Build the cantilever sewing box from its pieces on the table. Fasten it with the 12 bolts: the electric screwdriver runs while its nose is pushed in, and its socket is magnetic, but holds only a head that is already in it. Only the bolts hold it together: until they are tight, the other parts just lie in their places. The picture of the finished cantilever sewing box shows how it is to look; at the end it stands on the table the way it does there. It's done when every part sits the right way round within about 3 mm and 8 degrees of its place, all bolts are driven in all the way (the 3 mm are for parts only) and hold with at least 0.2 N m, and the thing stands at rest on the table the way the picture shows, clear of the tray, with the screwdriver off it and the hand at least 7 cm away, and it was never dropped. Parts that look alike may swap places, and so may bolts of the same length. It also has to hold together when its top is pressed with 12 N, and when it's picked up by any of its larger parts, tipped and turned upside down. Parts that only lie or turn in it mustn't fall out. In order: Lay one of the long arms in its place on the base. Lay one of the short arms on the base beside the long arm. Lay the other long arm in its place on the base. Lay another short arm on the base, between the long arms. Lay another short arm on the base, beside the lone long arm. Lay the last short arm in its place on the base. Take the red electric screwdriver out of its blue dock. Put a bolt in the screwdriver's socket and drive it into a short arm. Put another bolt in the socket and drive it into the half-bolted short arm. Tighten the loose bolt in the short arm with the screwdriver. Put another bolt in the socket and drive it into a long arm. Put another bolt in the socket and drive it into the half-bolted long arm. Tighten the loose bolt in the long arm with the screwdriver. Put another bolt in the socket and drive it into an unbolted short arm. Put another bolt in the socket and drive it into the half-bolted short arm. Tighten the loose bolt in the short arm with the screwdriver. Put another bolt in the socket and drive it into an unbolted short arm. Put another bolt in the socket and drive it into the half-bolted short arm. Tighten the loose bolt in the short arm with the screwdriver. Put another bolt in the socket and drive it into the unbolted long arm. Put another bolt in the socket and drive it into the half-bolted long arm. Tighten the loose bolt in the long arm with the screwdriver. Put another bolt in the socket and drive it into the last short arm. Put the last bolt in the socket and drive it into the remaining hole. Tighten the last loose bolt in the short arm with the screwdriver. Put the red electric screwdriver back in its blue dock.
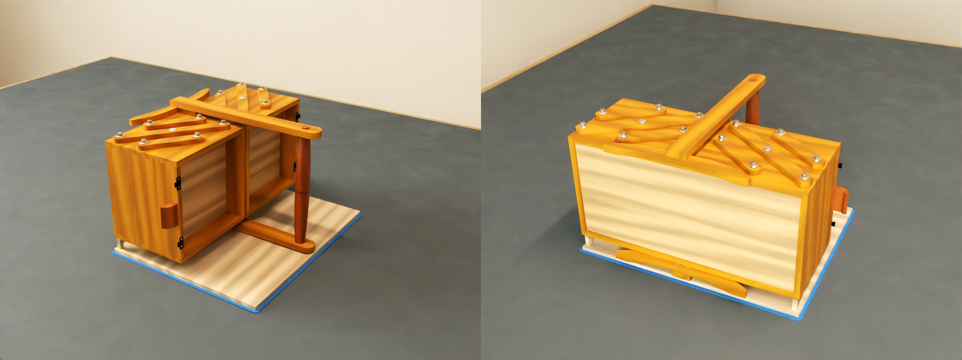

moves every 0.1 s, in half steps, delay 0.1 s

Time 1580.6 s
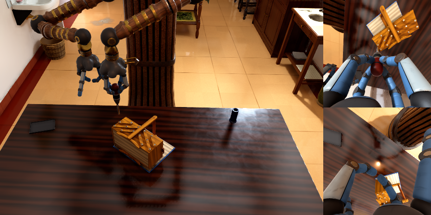C542 R402734570500600500597500477009t500486663i646500657m500514663r354500658e323678637 L445706518498600502587503451028t500523677i522500677m501476678r476500678e537599553

L503462503t502472482e511516494
L504470501t502472482
L503482503t502472482
Lt502472482
Lt502472482
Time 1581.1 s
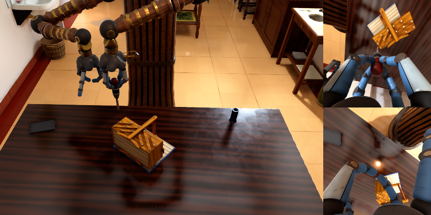C542 R402735570500600500597500477009t500486663i646500657m500514663r354500658e323678637 L445699517498600503587503451028t500523678i522500677m501476678r476500678e540599553

Lt502472482
Lt502472481
Lt502472481
Lt502472482
Lt502472482
Lt502472482
Lt502472481
Lt502472481
Lt502472482
Lt502472482
Lt502472481
Lt502472481
Lt502472481
Lt502472482
Lt502472482
Lt502472482
Lt502472481
Lt502472481
Lt502472481
Lt502472482
Lt502472482
Lt502472481
Lt502472481
Lt502472481
Lt502472481
Lt502472482
Lt502472482
Lt502472481r538500474
Lt502472481
Lt502472481
Lt502472481
Lt502472481
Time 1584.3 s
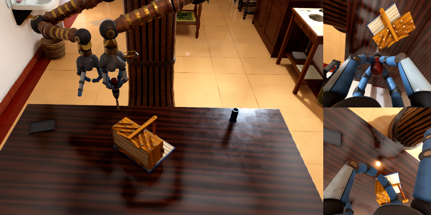C542 R402735570500600500597500477009t500486663i646500657m500514663r354500658e323678637 L445699518498600503587503451028t500523677i522500677m501476678r476500678e540599553

Lt502472481
Lt502472481
Lt502472481
Lt502472481
Lt502472481
Lt502472481
Lt502472481
Lt502472481
Lt502472481
Lt502472481
Lt502472481
Lt502472481
Lt502472481
Lt502472481
Lt502472481
Lt502472481
Lt502472481
Lt502472481
Lt502472481
Lt502472481
Lt502472481
Lt502472481
Lt502472481
Lt502472481
Lt502472481
Lt502472481
Lt502472481
Lt502472481
Lt502472481
Lt502472481
Lt502472481
Lt502472481
Lt502472481
Lt502472481
Lt502472481
Lt502472481
Lt502472481r538499474
Lt502472481
Lt502472481
Lt502472482
Lt502472482
Lt502472481
Lt502472481
Lt502472481
Lt502472482
Lt502472482
Lt502472481
Lt502472481
Lt502472481
Lt502472482
Lt502472482
Lt502472481
Lt502472481
Lt502472481
Lt502472482
Lt502472482
Lt502472481
Lt502472481
Lt502472481
Lt502472482
Lt502472482
Lt502472481
Lt502472481
